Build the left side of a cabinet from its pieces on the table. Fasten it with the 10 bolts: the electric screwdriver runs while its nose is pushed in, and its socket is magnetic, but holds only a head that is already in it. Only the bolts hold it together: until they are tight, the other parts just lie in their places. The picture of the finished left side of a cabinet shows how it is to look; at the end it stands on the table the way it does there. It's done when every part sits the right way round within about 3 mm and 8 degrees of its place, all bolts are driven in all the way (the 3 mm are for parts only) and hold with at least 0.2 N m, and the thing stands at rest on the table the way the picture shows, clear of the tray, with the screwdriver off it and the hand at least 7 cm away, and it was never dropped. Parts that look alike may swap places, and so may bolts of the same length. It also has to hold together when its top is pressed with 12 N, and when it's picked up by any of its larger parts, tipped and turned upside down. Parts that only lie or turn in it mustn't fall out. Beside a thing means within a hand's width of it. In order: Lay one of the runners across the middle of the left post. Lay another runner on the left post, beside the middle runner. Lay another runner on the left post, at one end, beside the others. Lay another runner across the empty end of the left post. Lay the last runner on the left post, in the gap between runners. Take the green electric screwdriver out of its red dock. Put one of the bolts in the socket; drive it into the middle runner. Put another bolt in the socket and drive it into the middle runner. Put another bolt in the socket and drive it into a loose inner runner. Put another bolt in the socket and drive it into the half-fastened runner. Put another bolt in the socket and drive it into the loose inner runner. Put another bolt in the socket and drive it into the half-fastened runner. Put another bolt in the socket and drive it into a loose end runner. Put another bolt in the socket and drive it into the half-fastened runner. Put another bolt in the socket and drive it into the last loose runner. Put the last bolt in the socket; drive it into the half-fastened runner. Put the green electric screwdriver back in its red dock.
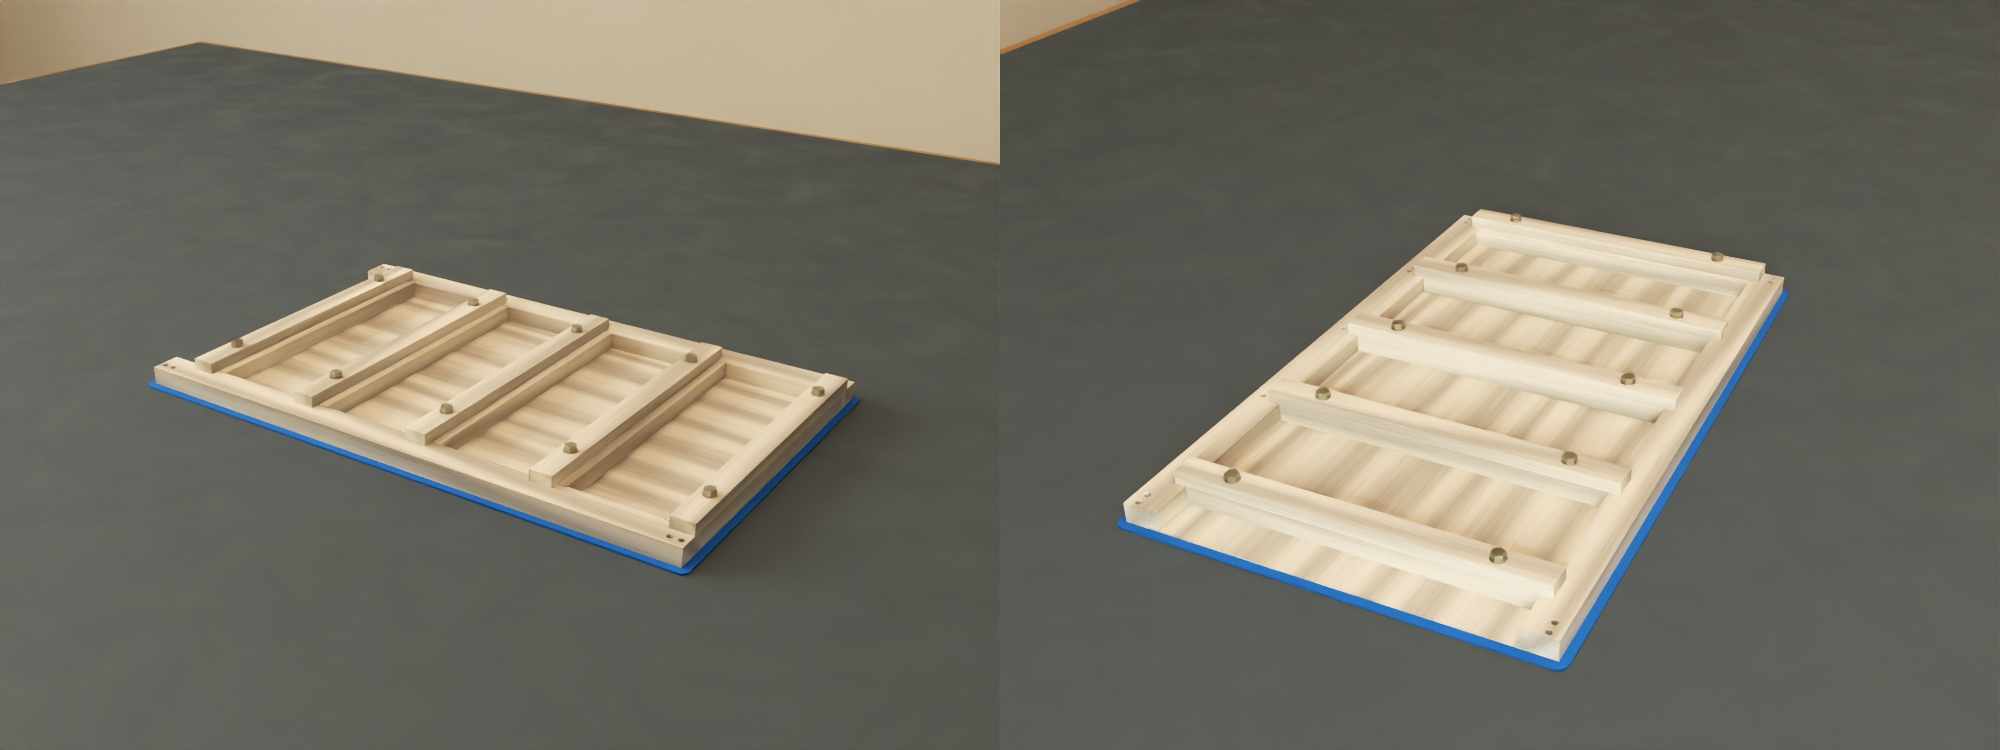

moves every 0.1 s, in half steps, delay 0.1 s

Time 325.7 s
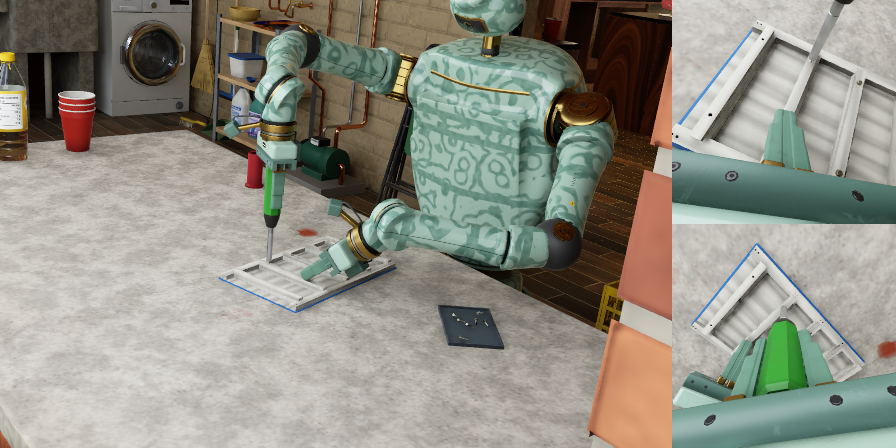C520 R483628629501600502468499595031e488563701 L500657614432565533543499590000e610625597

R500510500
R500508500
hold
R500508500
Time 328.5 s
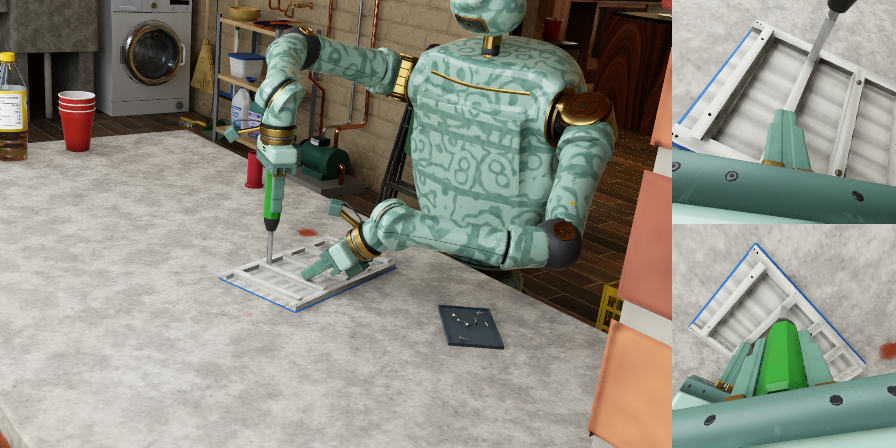C520 R483630629501600502468498595031e488564700 L500657614432565533543499590000e610625597

hold
hold
R500510500
hold
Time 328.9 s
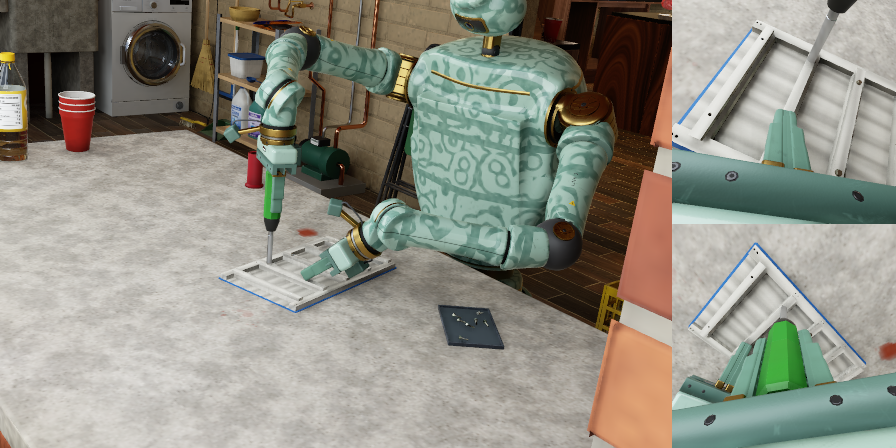C520 R483630629501600502468498595031e488564700 L500657614432565533543499590000e610625597

hold
hold
hold
hold
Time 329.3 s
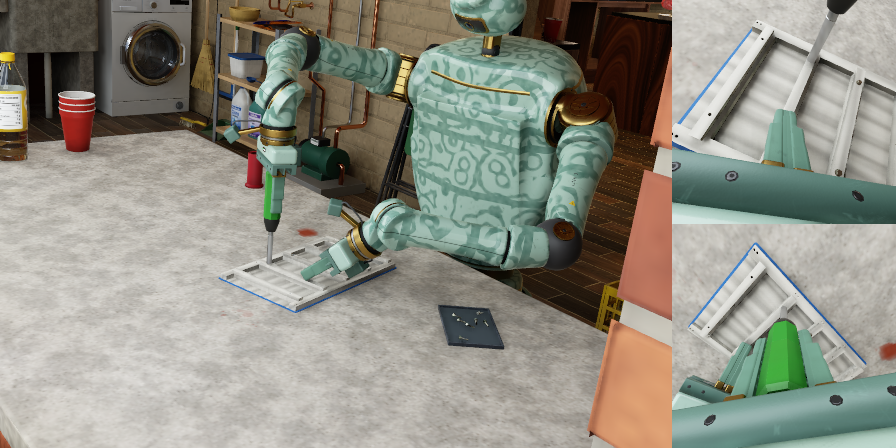C520 R483630629501600502468498595031e488564700 L500657614432565533543499590000e610625597

R500510500
hold
hold
hold
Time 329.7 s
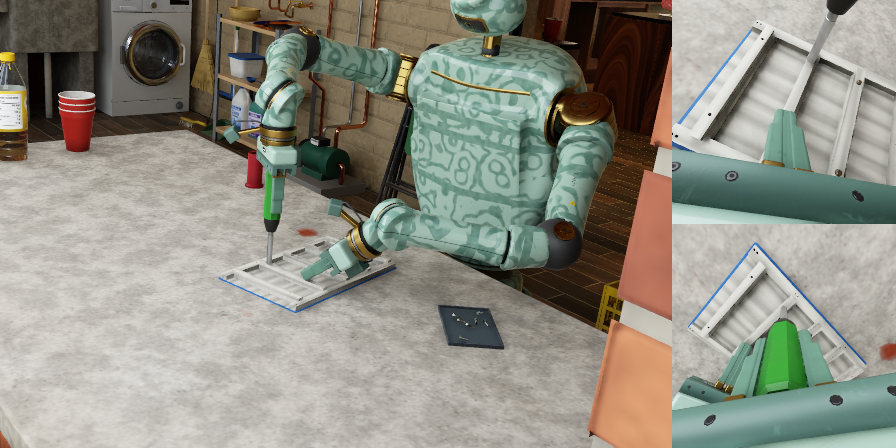C520 R483630629501600502468499595031e488564700 L500657614432565533543499590000e610625597

hold
hold
hold
hold
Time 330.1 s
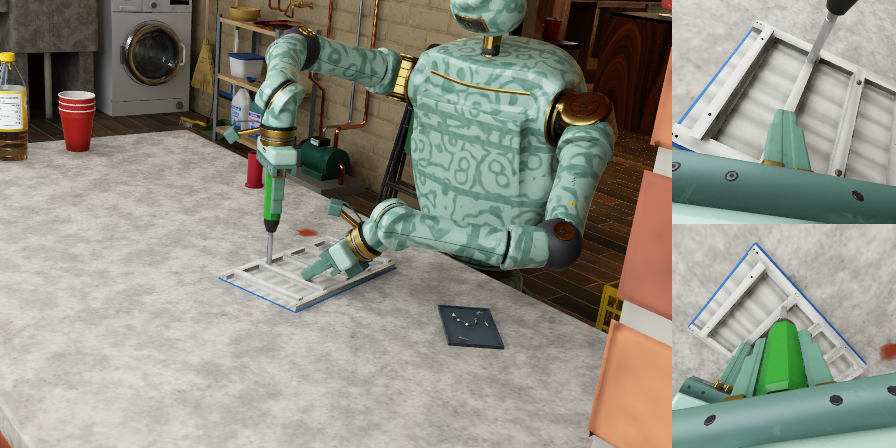C520 R483630629501600502468499595031e488564700 L500657614432565533543499590000e610625597

R500510500
hold
hold
hold
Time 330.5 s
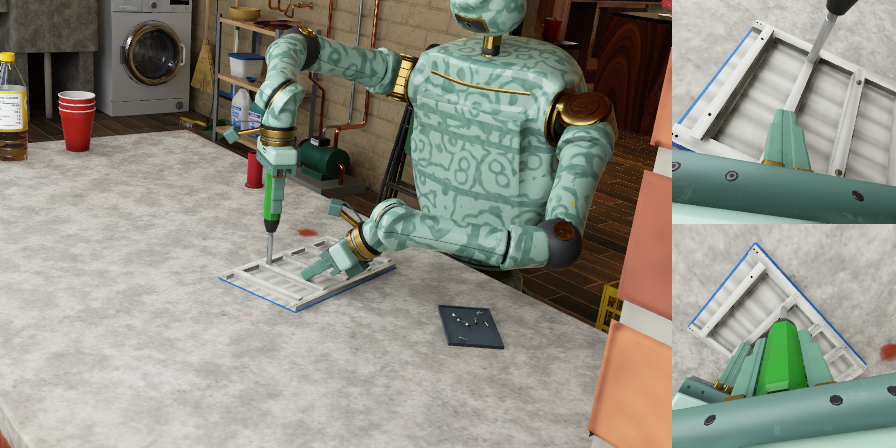C520 R483630629501600502468499595031e488564700 L500657614432565533543499590000e610625597

hold
hold
hold
hold
hold
R500508500
hold
R500510500
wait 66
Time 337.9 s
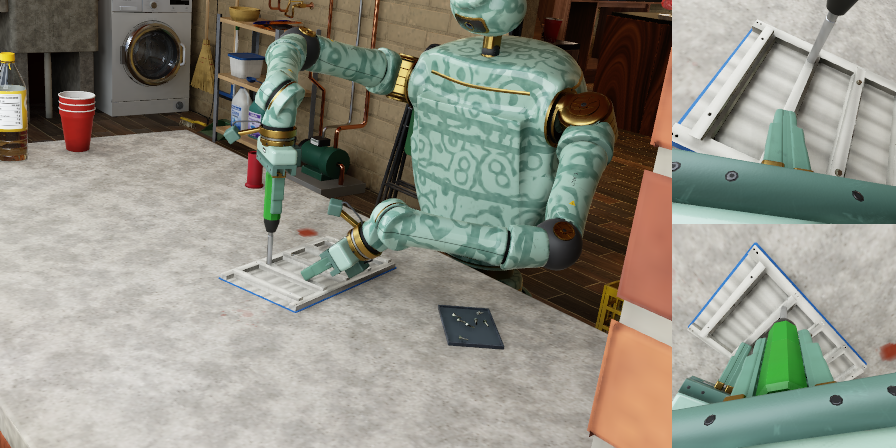C520 R483630629501600502468499595031e488564700 L500657614432565533543499590000e610625597

hold
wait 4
R500506500
R500498500
R500486500
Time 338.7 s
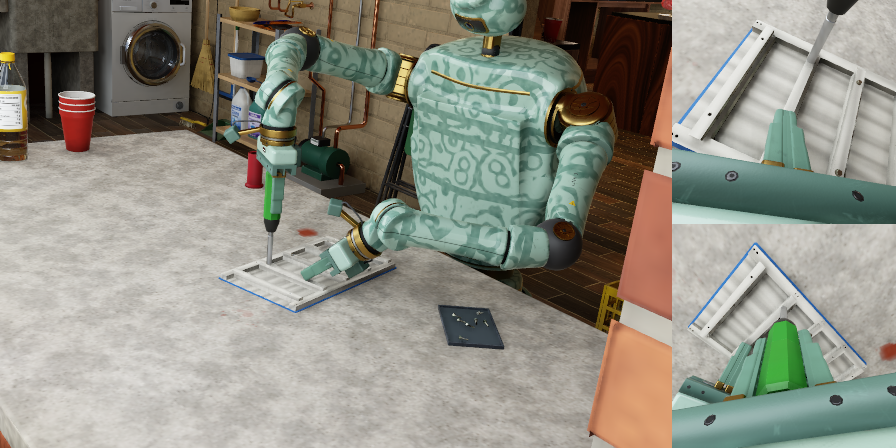C520 R483630629501600502468499595031e488564700 L500657614432565533543499590000e610625597

R500470500
R500452500
R502446500
R502454500 L502500502
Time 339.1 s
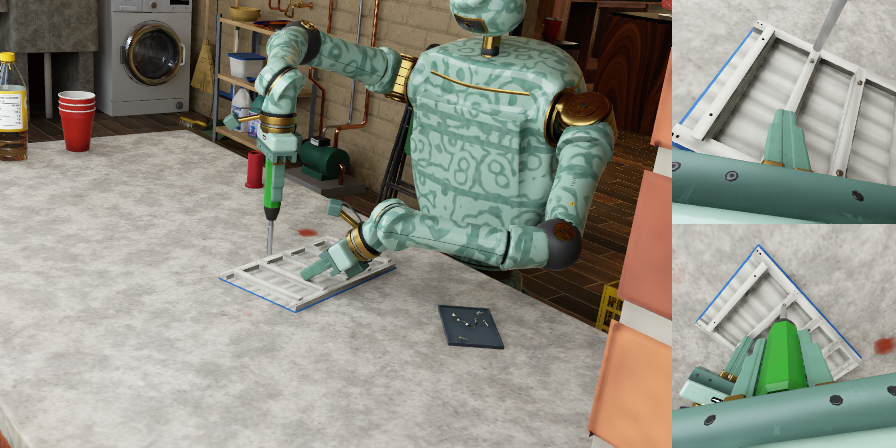C520 R483621629501600501468499595031e489559701 L500657614432565533543499590000e610625597

R500468500 L500486500
R500480500 L506472500500498498500
R500488500 L534466496503492488500
R502494502 L564472491509484476514
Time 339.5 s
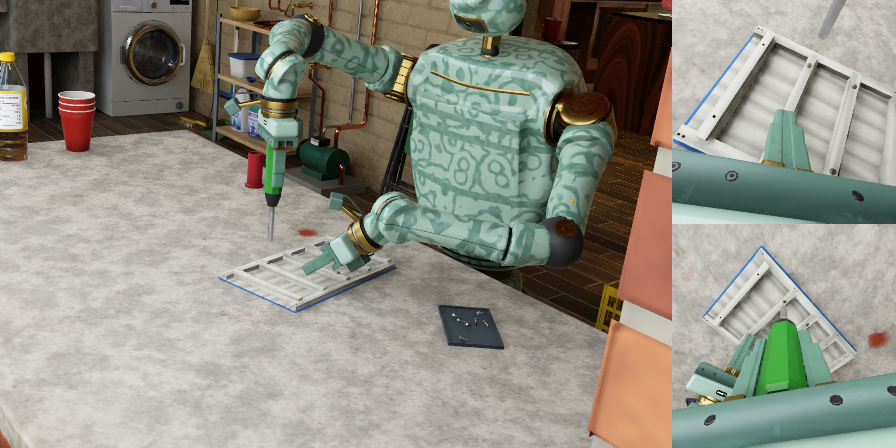C520 R483617629501600501468499595031e490557701 L503653613434568532540496592000e612622594

L585486484510476467507
L597502483512470461496
L601506483510468459500
L599504485508468462503e549478481
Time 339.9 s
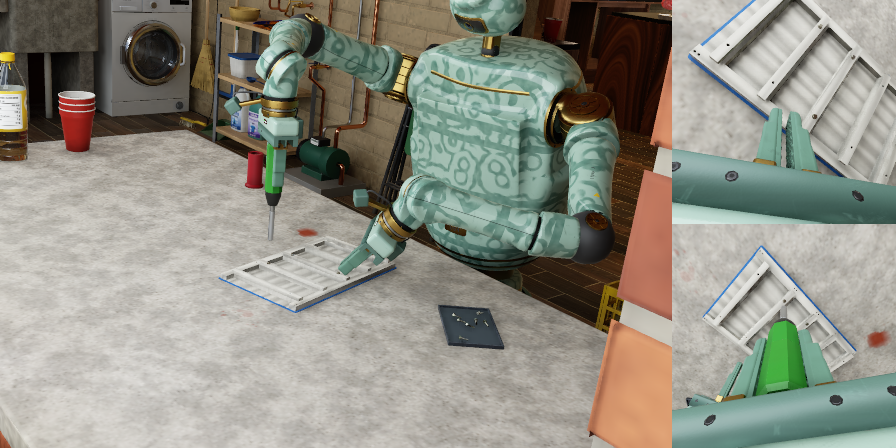C520 R483617629501600501468499595031e490557701 L523651610447581525516480597007e624616588

L601504485508466462500
L603508485506464462503
L603506483502464464500
L605504479500462464503
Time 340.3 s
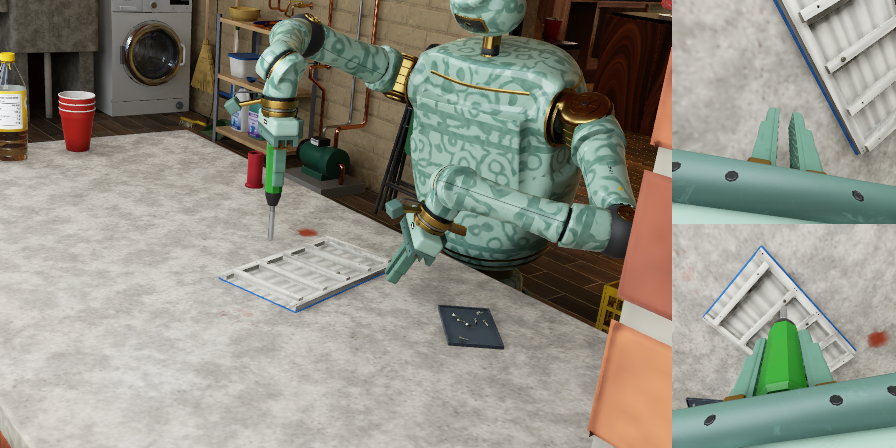C520 R483617629501600502468499595031e490557701 L546653606465592517483476596012e636611585

L603500479500460464500
L601498479498460466500
L601500483494460468500
L601502485494462468504
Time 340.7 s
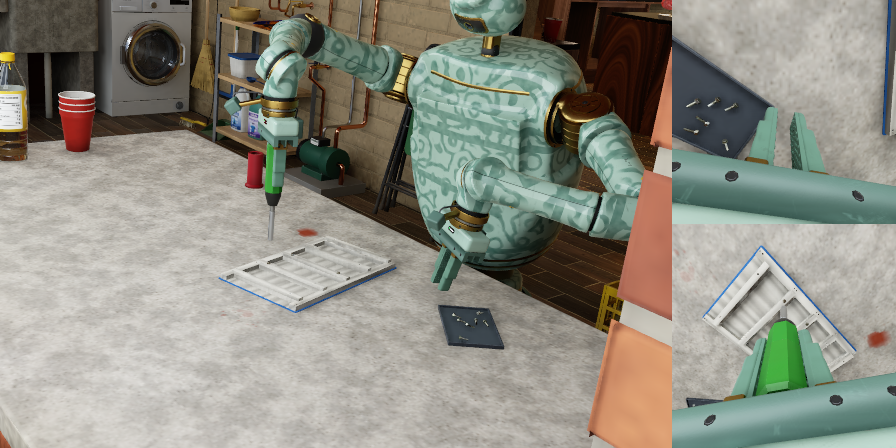C520 R483617629501600502468499595031e490557701 L568653602485599507449486585015e647605584

L589504485493466472500
L576508490493470478500
L548512496495482486500
L524514499498492492500
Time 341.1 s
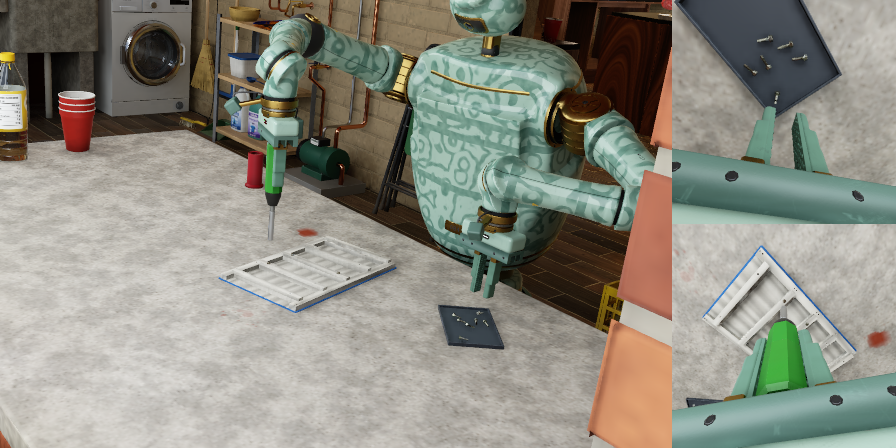C520 R483617629501600501468499595031e490557701 L584654599499600501431498573019e655601584

hold
L504502502
L502500502
hold
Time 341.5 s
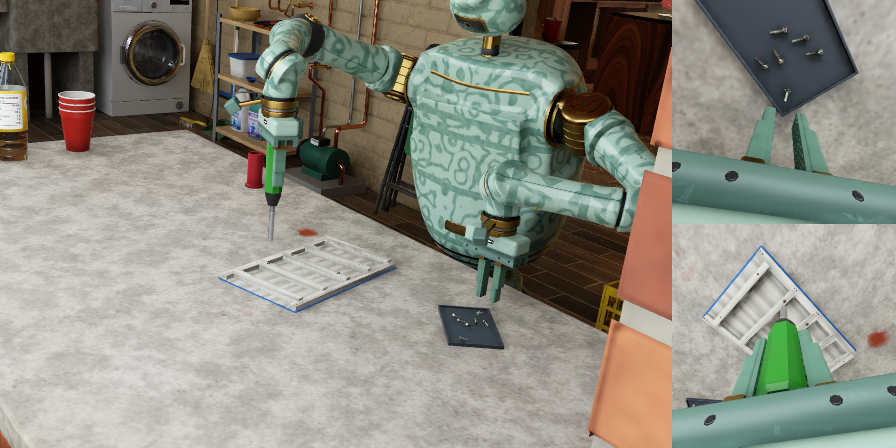C520 R483617629501600501468499595031e490557701 L585656599500600501430500572019e656601585

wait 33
L500500500500500500497
L494504494
L487510489500500500497
L485514485
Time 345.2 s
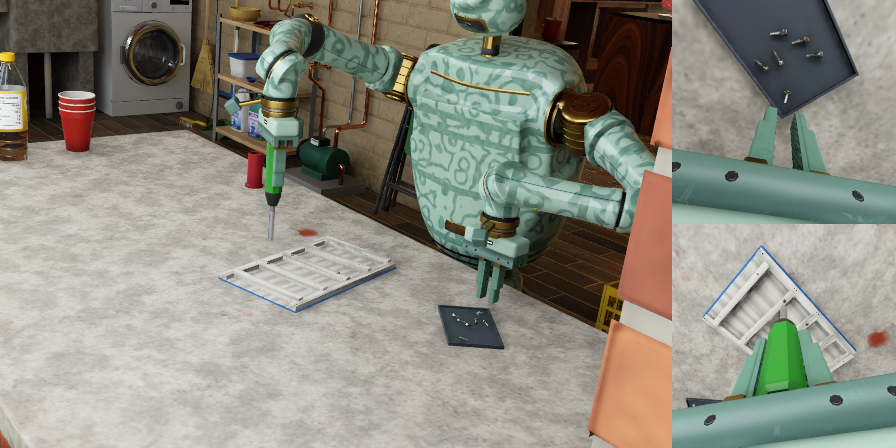C520 R483617629501600501468499595031e490557701 L584657598501600501430500572013e654602584

L487516485498500500497
L491514490
L496512496
L500512500
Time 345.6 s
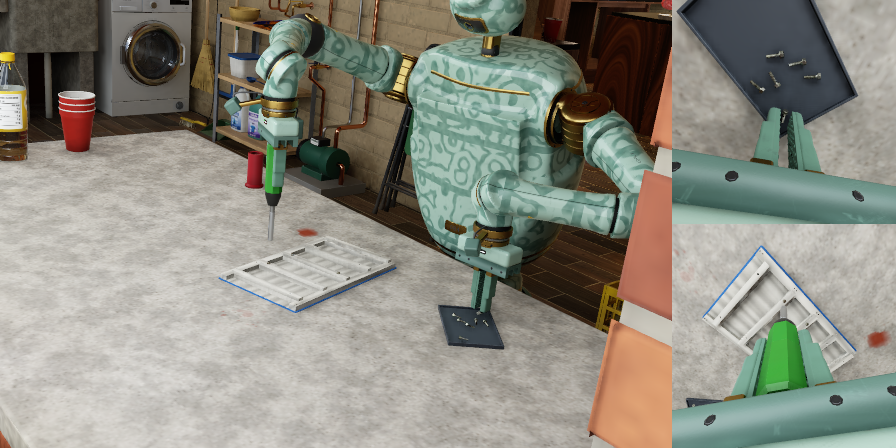C520 R483617629501600502468499595031e490557701 L582660596501600500431500572010e652604584

L502512500
hold
hold
L500498502
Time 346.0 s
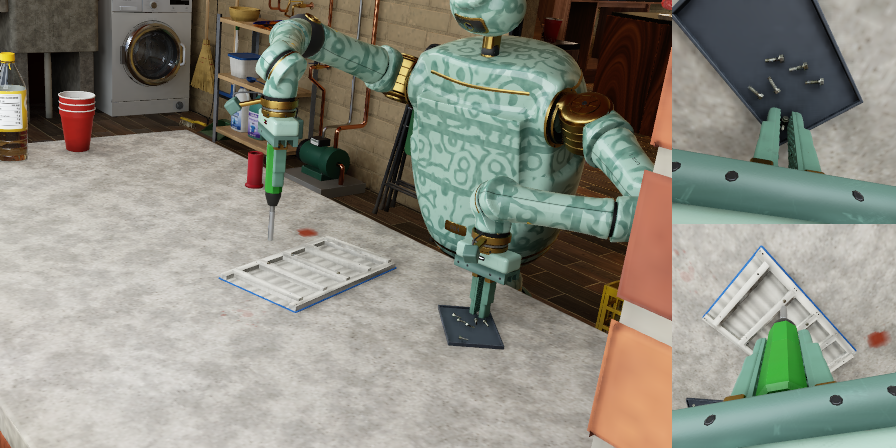C520 R483617629501600502468499595031e490557701 L582662595501600500431500572010e652605585

L500500502500502500497
L500500502500502500507
L502498500500500500497
hold
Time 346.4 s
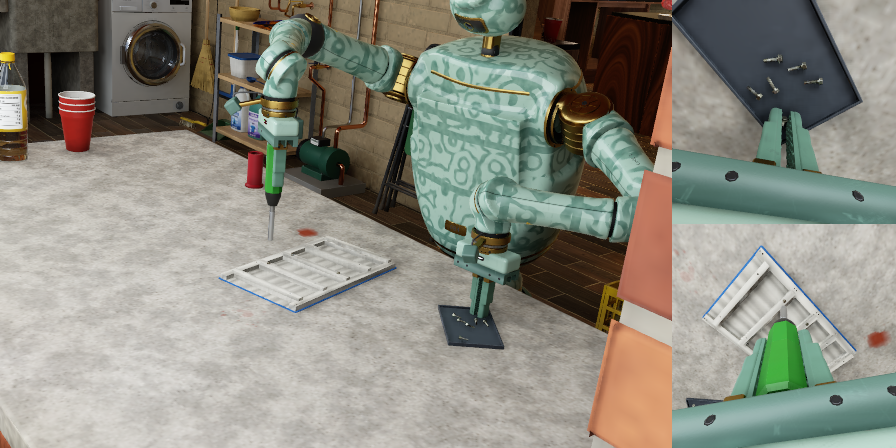C520 R483617629501600502468499595031e490557701 L582662595501600500431500572006e652605585

hold
L500498502
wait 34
L500492500500502500500
L500484500500504500500
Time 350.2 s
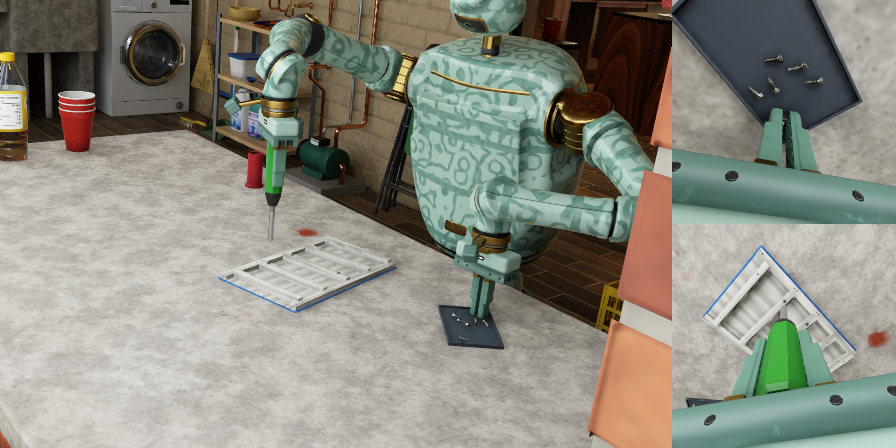C520 R483617629501600502468499595031e490557701 L582662595501600501431500573006e652604584

L496484500500522500500
L490492499500544500500
L488496497500554500500
L488498497500552500500
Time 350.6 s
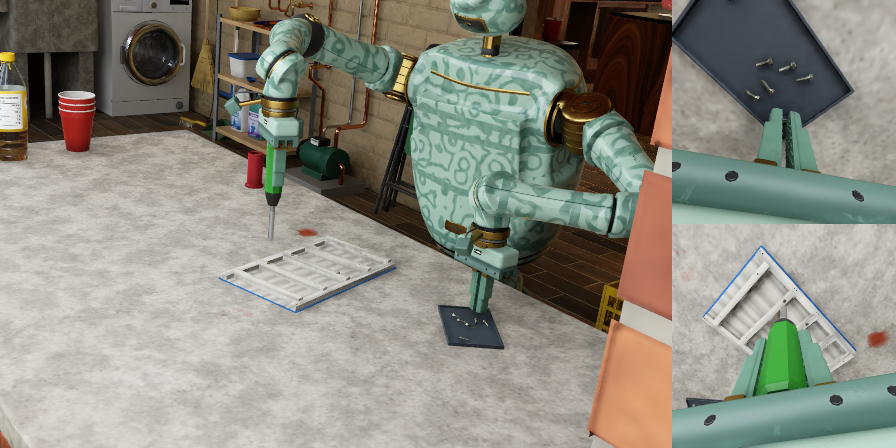C520 R483617629501600502468499595031e490557701 L580660595501600500450500586006e650602583

L490502499500540500500
L494508500500526500500
L498510498500514502500
L500512500
